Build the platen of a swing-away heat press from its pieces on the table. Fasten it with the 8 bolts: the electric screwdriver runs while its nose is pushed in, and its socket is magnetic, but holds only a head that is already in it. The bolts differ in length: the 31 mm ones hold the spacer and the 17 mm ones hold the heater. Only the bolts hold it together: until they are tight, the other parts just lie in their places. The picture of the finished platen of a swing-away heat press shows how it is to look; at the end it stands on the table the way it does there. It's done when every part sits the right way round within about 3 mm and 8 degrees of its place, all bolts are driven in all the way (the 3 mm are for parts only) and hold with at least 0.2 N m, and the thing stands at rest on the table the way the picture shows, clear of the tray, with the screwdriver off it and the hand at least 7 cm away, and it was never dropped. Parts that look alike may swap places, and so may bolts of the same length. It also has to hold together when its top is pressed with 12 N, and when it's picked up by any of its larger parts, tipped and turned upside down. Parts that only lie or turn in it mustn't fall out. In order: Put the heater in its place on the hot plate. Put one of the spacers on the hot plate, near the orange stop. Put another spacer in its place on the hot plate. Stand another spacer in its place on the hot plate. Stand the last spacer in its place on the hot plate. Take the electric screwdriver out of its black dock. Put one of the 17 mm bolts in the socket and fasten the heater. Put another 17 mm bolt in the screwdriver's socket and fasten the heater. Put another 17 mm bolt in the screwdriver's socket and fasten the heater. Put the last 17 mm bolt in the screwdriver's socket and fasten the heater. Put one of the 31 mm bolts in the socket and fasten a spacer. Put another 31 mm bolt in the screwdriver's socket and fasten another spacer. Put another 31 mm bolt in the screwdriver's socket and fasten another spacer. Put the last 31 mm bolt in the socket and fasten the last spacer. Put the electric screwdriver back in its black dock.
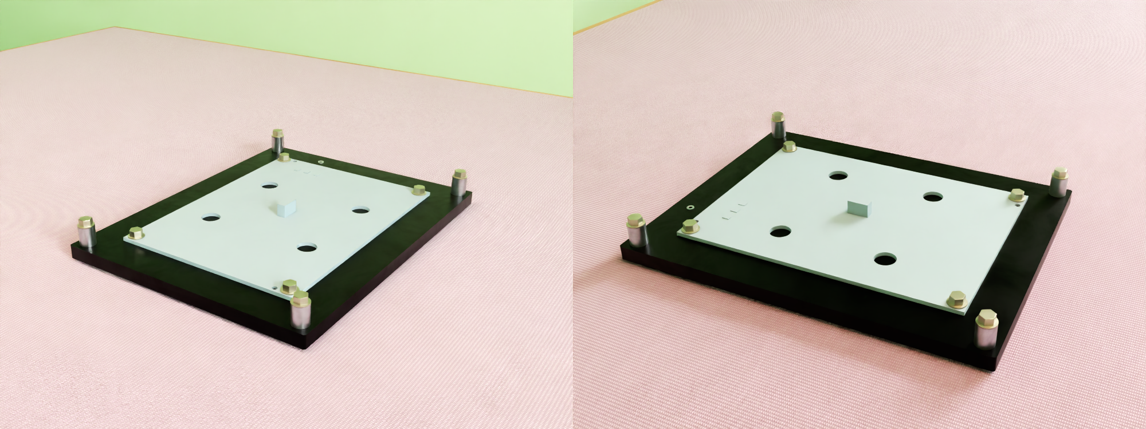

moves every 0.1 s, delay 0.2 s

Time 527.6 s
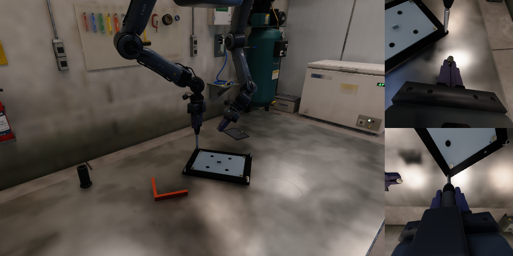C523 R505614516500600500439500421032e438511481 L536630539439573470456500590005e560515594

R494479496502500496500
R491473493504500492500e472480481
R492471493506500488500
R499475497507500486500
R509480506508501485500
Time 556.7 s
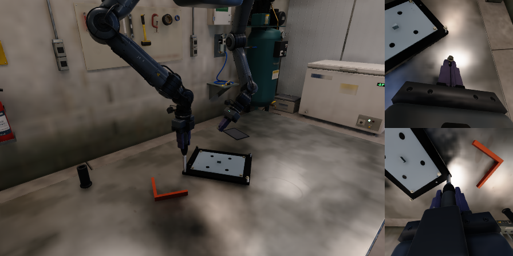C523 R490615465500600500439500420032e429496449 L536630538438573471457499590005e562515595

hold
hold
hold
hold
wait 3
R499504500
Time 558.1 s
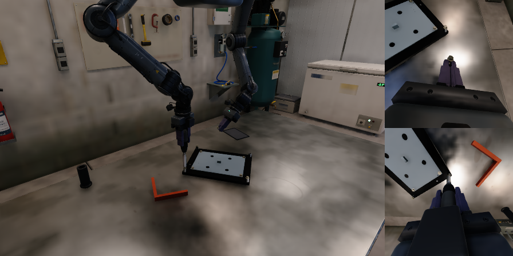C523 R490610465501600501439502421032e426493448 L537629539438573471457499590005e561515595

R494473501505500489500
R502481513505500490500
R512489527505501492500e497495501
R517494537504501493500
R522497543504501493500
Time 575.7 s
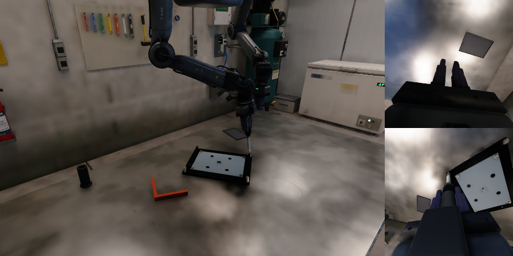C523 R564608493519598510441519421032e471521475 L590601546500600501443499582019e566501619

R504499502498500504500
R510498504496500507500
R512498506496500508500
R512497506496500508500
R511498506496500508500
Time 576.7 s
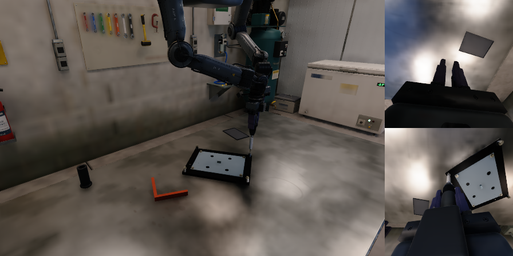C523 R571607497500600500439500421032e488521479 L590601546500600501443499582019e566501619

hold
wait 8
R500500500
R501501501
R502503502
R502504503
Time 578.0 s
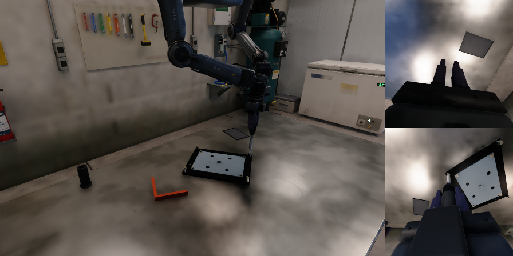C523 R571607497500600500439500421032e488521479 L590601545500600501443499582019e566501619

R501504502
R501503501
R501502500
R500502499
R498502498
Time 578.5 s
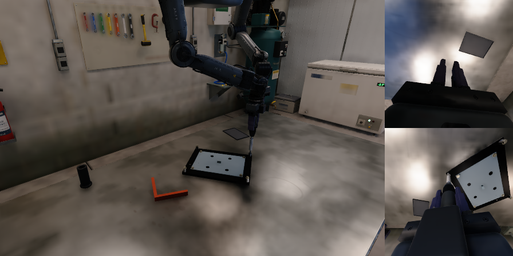C523 R572610498500600500439500420032e490521479 L590601545500600501443499582019e566501619

R498503498
R497503497
R497503497
hold
R499503498
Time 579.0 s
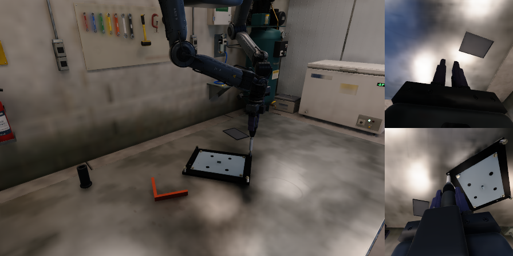C523 R572610498500600501439501420032e490521479 L590601546500600501443499582019e566501619

R499504499
R499504500
R501500501
R502499501
hold
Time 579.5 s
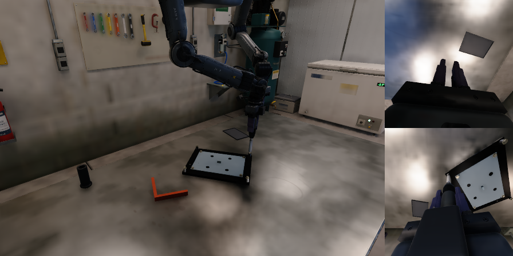C523 R571611497500600500439500420032e490521479 L590601545500600501443499582019e566501619

R500500500
R499500500
hold
hold
hold
hold
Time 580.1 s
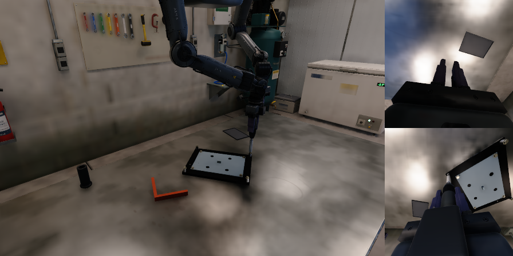C523 R571612497500600500439500421032e491520479 L590601545500600501443499582019e566501619

hold
R499501500
R499503499
R500504499
R500505499
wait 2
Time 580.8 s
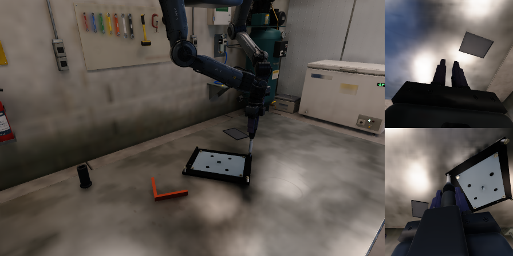C523 R571612497500600500439500420032e491520479 L590601545500600501443499582019e566501619

R500503500
hold
R499503500
R499503500
R499504500
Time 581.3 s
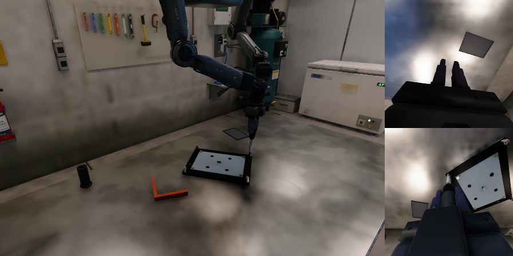C523 R571613497500600500439500420032e491520479 L590601545500600501443499582019e566501619

hold
hold
R499504500
hold
hold
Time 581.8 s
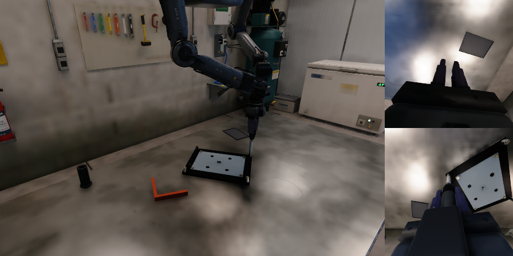C523 R571613497500600500439500420032e491520479 L590601545500600501443499582019e566501619

hold
R498504501
hold
R499504500
hold
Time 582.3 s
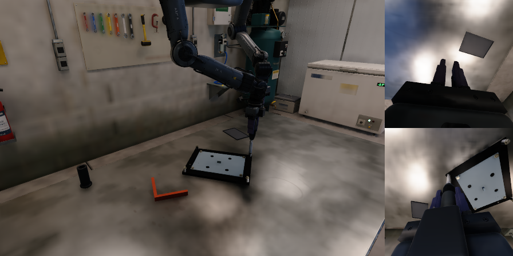C523 R571614497500600500439500420032e492520479 L590601545500600501443499582019e566501619

hold
R499504501
hold
hold
hold
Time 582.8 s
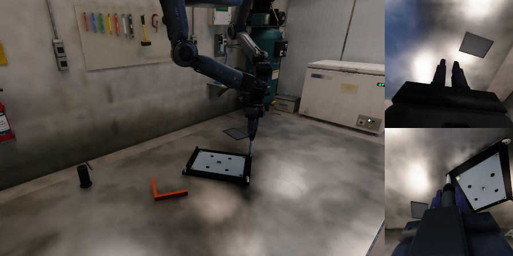C523 R571614497500600500439500420032e492520479 L590601545500600501443499582019e566501619

R499504500
hold
hold
R499504501
R499504501
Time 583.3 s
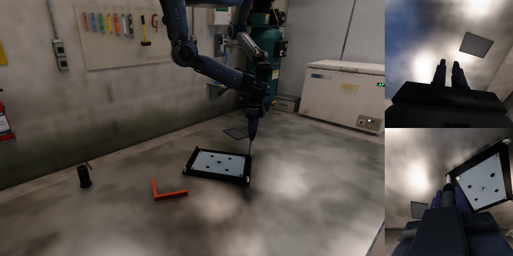C523 R571614497500600500439500420032e492520479 L590601545500600501443499582019e566501619

R499504501
hold
R499504500
hold
R499504500
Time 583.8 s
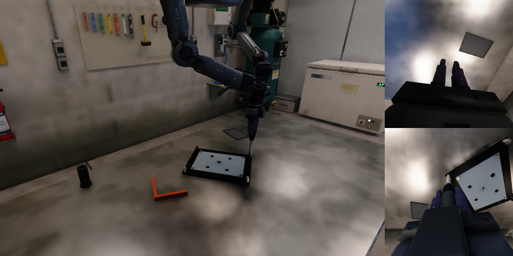C523 R571615497500600500439500420032e492520479 L590601545500600501443499582019e566501619

hold
R499505500
hold
hold
R499505501
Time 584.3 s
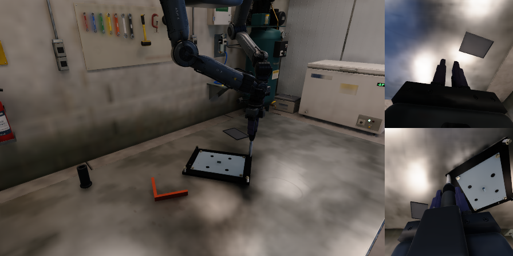C523 R571615497500600500440500420032e492520479 L590601545500600501443499582019e566501619

hold
hold
hold
hold
hold
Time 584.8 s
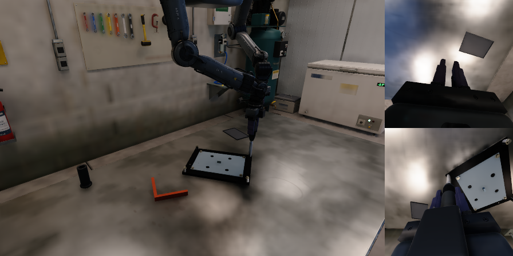C523 R572615497500600500439500420032e492520479 L590601545500600501443499582019e566501619

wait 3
R499500500
R499493501
R499487501
R499482501
R500475500
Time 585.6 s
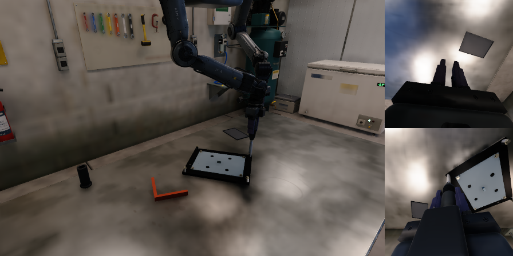C523 R571614497500600500439500420032e491520479 L590601545500600501443499582019e566501619

R501469500
R502470500
R501477500
R500487500
hold
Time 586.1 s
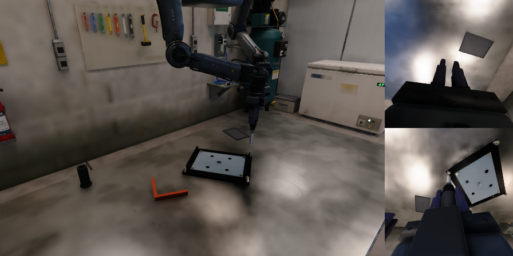C523 R571599498500600500439500420032e486521481 L590601546500600501443499582019e566501619

hold
hold
hold
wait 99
R494498498500499500500
R482497495500496500500
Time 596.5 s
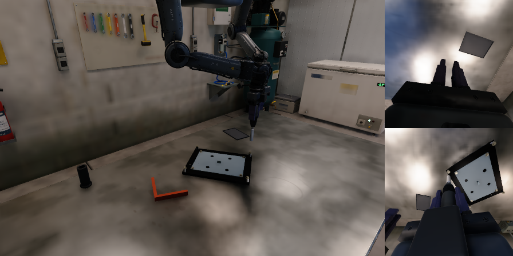C523 R571596498500600500439500420032e485521482 L590601545500600501443499582019e566501619

R467498492500493500500
R456499490500490500500
R451498489500489500500
R451497488500489500500e456493491
R451497488500489501500
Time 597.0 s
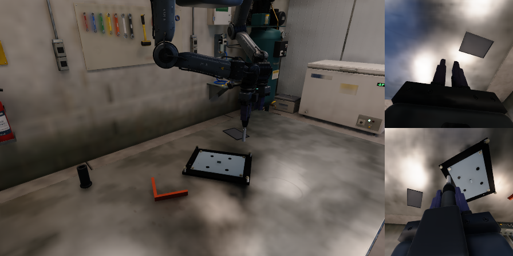C523 R558596494500600500448500415032e472521479 L590601545500600501443499582019e566501619

R452497486500489501500
R451497487500489500500
R450497487500489500500
R449497486500490500500
R449497488500490500500e463472470
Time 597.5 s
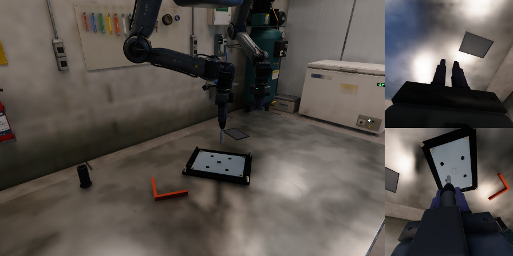C523 R531594487500600500467500405032e447515473 L590601546500600501443499582019e566501619

R449497488500489501500
R449497488500489501500
R449497489500489500500
R449497488500489500500
R449497488500489500500
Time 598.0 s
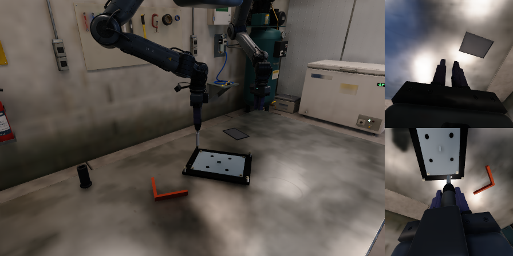C523 R505593480500600500486500401032e426498457 L590601545500600501443499582019e566501619

R449497488500489500500
R448496486500489500500
R448496486500489500500
R449497487500489500500
R449499488500489500500
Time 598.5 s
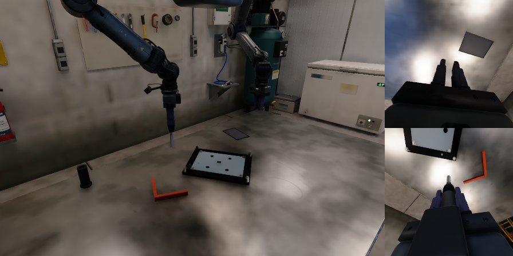C523 R473591472500600500510500400032e415473442 L590601546500600501443499582019e566501619

R450500487500489500500
R450499488500489501500
R450499488499490501500
R449500489499490500500
R449500488500489500500
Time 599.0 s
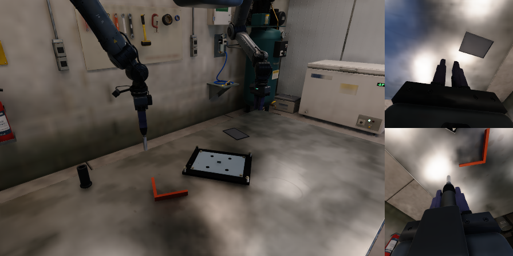C523 R445590465500600500531500405032e412456436 L590601545500600501443499582019e566501619

R450500487500489500500
R450500487500489500500
R450500488500489501500
R450501489500489501500
R450502489500489500500
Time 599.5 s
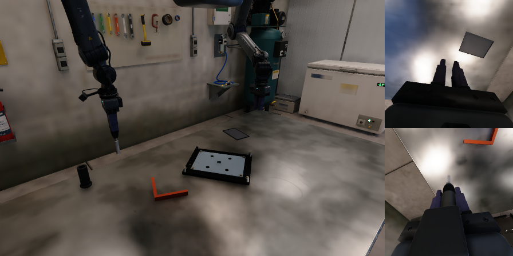C523 R417591458500600500550500413032e412449434 L590601545500600501443499582019e566501619

R455502490500490500500
R467501492500493501500
R479500495500496501500
R491499498
hold
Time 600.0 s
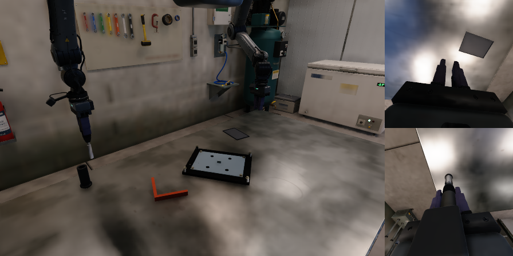C523 R392592452500600500565500424032e410450436 L590601545500600501443499582019e566501619

hold
hold
hold
hold
hold
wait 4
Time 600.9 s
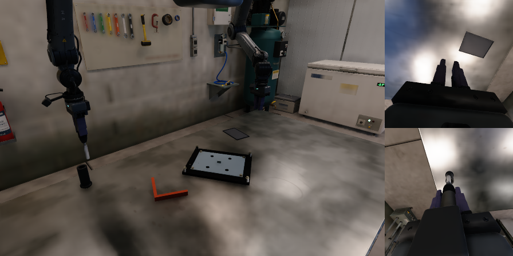C523 R390592451499600500566501425032e410450436 L590601545500600501443499582019e566501619

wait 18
R498500499
R493503494
R487507490
R486509489
R489510491
R494511494
R497511497
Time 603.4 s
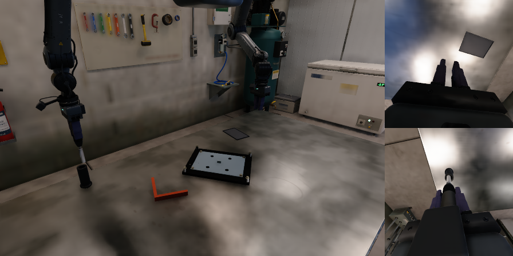C523 R386595448500600500566500425032e410453438 L590601545500600501443499582019e566501619

R499513500
R499517500
R499523500
R500527500
R500528500
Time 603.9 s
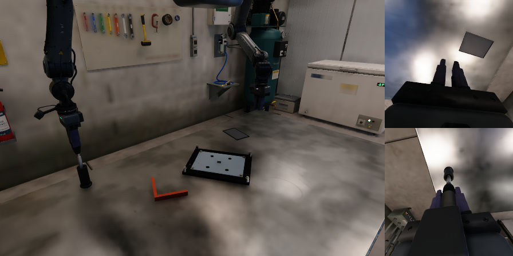C523 R384603446500600500566500425032e409461442 L590601545500600501443499582019e566501619

R500526500
R500518501
R500510500
R499506499
R500505499
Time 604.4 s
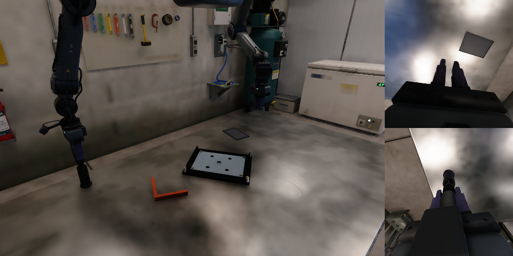C523 R384617447500600500566500425032e412476450 L590601546500600501443499582019e566501619

R500504500
R499504500
hold
hold
hold
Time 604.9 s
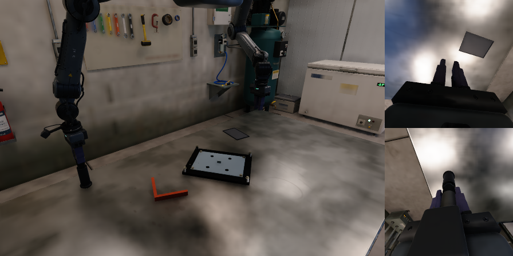C523 R384621446500600500566500425032e413479451 L590601546500600501443499582019e566501619

hold
hold
R499500499
R499500499499500500530
hold
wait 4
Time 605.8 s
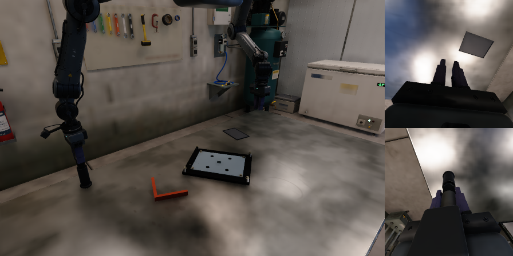C523 R384621446501600500566500425032e413480452 L590601546500600501443499582019e566501619

hold
hold
hold
R500490501
R500474501
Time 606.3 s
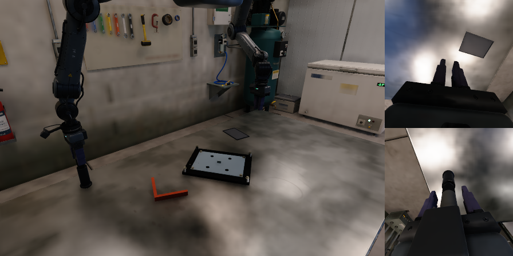C523 R384621446500600500566500425062e413480452 L590601545500600501443499582019e566501619

R499459499
R500450499
R501447499
R501447499
R501454500
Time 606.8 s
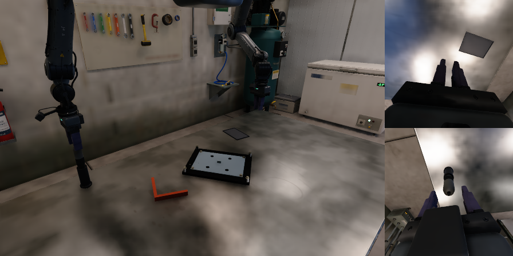C523 R384601446500600499566500425062e409462443 L590601545500600501443499582019e566501619

R500465501
R500479501
hold
hold
hold
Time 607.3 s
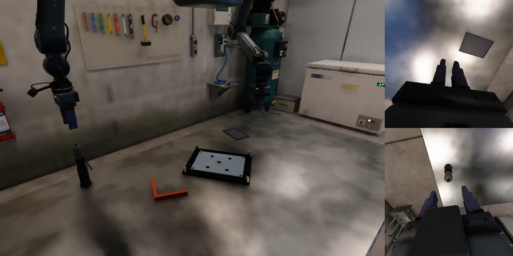C523 R384582446500600500566500425062e412443432 L590601545500600501443499582019e566501619

R500500499
hold
hold
hold
hold
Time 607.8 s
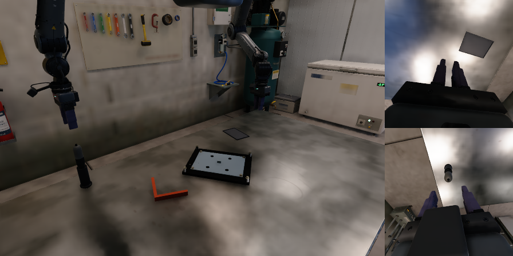C523 R384582446500600500566500425062e412443432 L590601545500600501443499582019e566501619

hold
hold
hold
hold
hold
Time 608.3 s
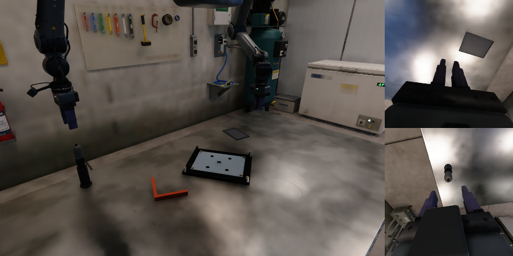C523 R384582446500600500566500425062e412443432 L590601545500600501443499582019e566501619

done
